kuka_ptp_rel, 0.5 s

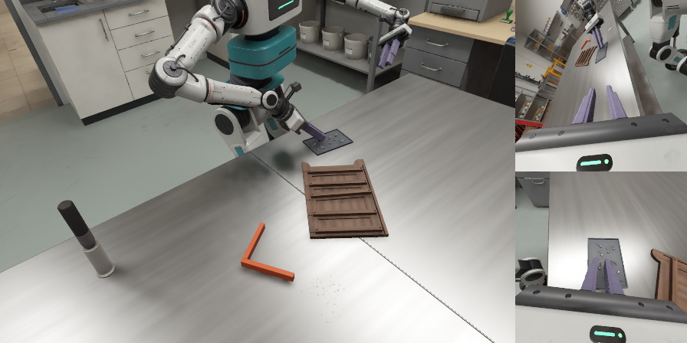R joints 41 77 -84 129 -146 21 24, 377 -175 30, 46 55 -70, 77 -64 0, 15. L joints 31 70 -46 81 -36 73 -141, 439 282 124, 10 -91 -41, -77 19 -61, 27. Torso joints 346. Base. Camera 798 -1084 703, -48 61 -64, 82 56 -8

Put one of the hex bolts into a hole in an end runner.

R: PTP_REL {A1 -1.55, A2 -0.87, A3 0.34, A4 -1.17, A5 -2.08, A6 -0.67, A7 1.05}
R: GRIP(0.0)
